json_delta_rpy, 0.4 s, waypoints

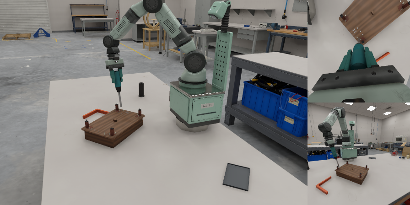R 389 -232 246, -6 22 -97, 98 19 -1, 36. Camera 673 1123 659, -33 -87 -37, -94 35 1

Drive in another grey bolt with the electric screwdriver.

{"arm": {"position": {"x": 0.7, "y": 31.7, "z": 18.2}, "rotation": {"roll": -11.9, "pitch": -2.8, "yaw": 0.3}, "grip": 0.00}}
